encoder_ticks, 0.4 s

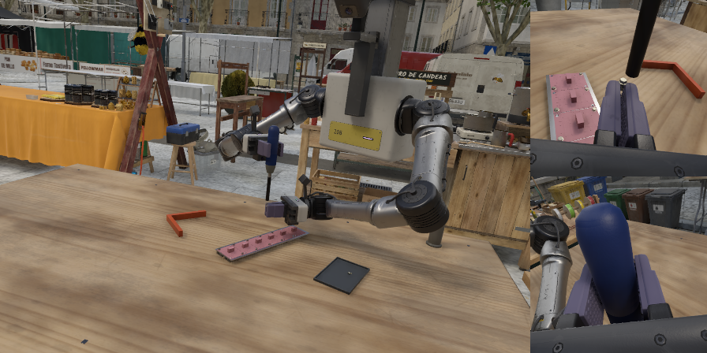R joints 45 38 -52 118 -88 22 -29, 481 -13 280, 27 96 2, 96 -27 0, 31. L joints 60 26 -110 114 -44 -74 -73, 472 -13 95, 90 -44 0, -44 -90 0, 3. Torso joints 289. Base. Camera 1240 689 501, -69 -66 -28, -71 70 9
2558,2482,1452,3396,1051,2297,1720,31,2735,2339,797,3341,1546,1210,1212,3,289,0,0,2048

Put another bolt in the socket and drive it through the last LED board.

2551,2472,1451,3383,1061,2297,1697,0,2735,2339,797,3340,1546,1210,1212,5,290,0,0,2048
